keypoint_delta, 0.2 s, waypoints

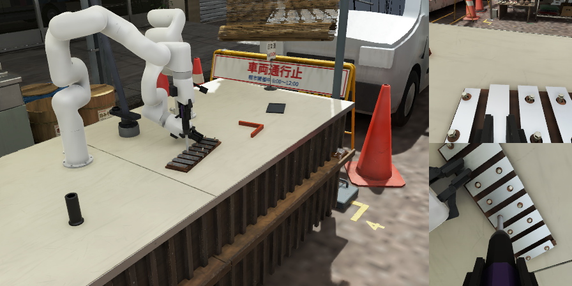R -139 562 1561, 0 100 -1, 50 0 -86, 28. L -102 715 1672, 85 37 -38, -40 0 -91, 13. Camera 757, -1 41 91, 100 3 0

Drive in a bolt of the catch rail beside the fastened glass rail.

R498506500516501476487501524 L501506501498504500499503500
